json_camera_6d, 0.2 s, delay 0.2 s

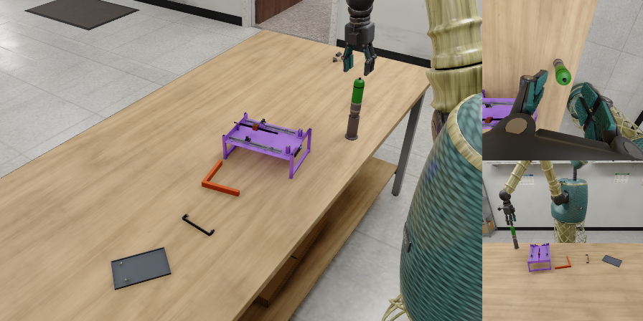R 392 -313 1479, 13 82 56, 76 28 -58, 62. Base. Camera 946, -3 -79 -61
{"arm": {"position": [0.392, -0.313, 1.479], "rotation": [0.633, -0.504, 0.587, 0.764, 0.284, -0.580], "gripper": 0.062}, "base": [0.000, 0.000, 0.000]}

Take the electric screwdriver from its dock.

{"arm": {"position": [0.404, -0.281, 1.507], "rotation": [0.471, -0.546, 0.693, 0.881, 0.259, -0.395], "gripper": 0.067}, "base": [0.000, 0.000, 0.000]}
